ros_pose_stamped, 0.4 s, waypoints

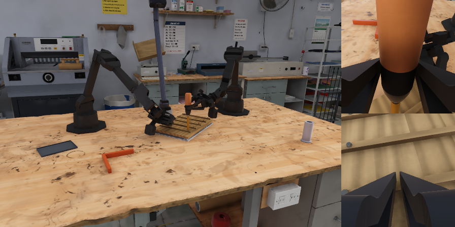R 286 -63 803, -38 64 -67, 86 51 0, 4. L 363 2 910, 6 -95 -32, -100 -6 0, 30. Camera 1417 -471 1230, -90 33 -29, 34 94 1
right_pose: {position: {x: 0.2864, y: -0.0627, z: 0.8030}, orientation: {x: -0.451, y: -0.794, z: -0.202, w: 0.354}}
right_gripper: {position: 0.0036}
left_pose: {position: {x: 0.3631, y: 0.0022, z: 0.9105}, orientation: {x: 0.591, y: -0.558, z: 0.425, w: 0.399}}
left_gripper: {position: 0.0299}

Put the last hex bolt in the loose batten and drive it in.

right_pose: {position: {x: 0.2859, y: -0.0629, z: 0.8032}, orientation: {x: -0.448, y: -0.796, z: -0.200, w: 0.354}}
left_pose: {position: {x: 0.3631, y: 0.0022, z: 0.9105}, orientation: {x: 0.591, y: -0.556, z: 0.427, w: 0.400}}
left_gripper: {position: 0.0201}
